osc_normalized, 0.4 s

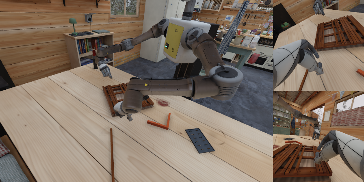R 591 30 115, -42 60 -68, 20 79 58, 0, tips 18 38 122, 19 63 124, 7 47 80, -11 44 71. L 541 420 84, -24 -7 -97, -54 84 7, 9, tips 17 -33 122, 18 -68 124, 7 -47 80, -11 -44 71. Base. Camera 647 894 605, -25 -78 -57, -97 24 9

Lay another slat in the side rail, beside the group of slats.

[0.000, 0.000, 0.000, 0.000, 0.000, 0.000, 0.98, 0.000, 0.000, 0.000, 0.000, 0.000, 0.000, 0.000, 0.000, 0.000, 0.000, 0.000, 0.000, 0.162, 0.254, -0.022, -0.038, -0.018, 0.461, 0.84, 0.000, 0.000, 0.000, 0.000, 0.000, 0.000, 0.000, 0.000, 0.000, 0.000, 0.000, 0.000, 0.000, 0.000, 0.000]
